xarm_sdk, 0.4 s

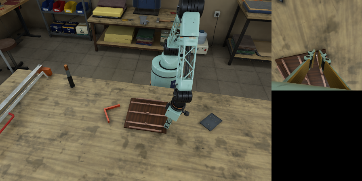R 475 -483 48, -15 -3 -99, 34 -94 -2, 14. Base. Camera 912 -1122 1120, -56 45 -70, 63 78 0
arm.set_servo_cartesian([475.2, -483.1, 48.3, -178.6, 8.9, 20.1])
arm.set_gripper_position(66)
base.move(0.0, 0.0, 0.0)

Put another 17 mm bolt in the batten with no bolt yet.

arm.set_servo_cartesian([510.0, -443.8, 93.2, -178.9, 18.8, 25.8])
base.move(0.1, 0.0, 0.0)
